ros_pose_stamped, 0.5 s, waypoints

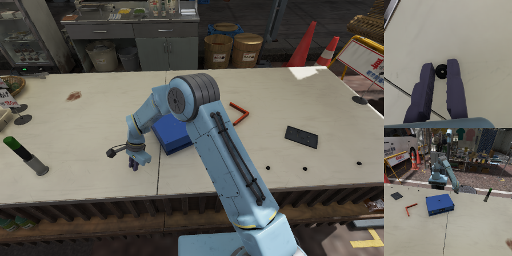R 449 402 56, -31 28 -91, 66 75 0, 16. Base. Camera 20 180 704, 69 -4 -72, -6 -100 0
pose: {position: {x: 0.4491, y: 0.4016, z: 0.0560}, orientation: {x: -0.344, y: -0.914, z: -0.076, w: 0.199}}
gripper: {position: 0.0160}
base: {forward: 0.0000, left: 0.0000, turn_left: 0.000}

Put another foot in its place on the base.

pose: {position: {x: 0.5006, y: 0.2921, z: 0.1092}, orientation: {x: -0.550, y: -0.807, z: -0.122, w: 0.177}}
gripper: {position: 0.0111}
base: {forward: 0.0000, left: 0.0001, turn_left: 0.000}
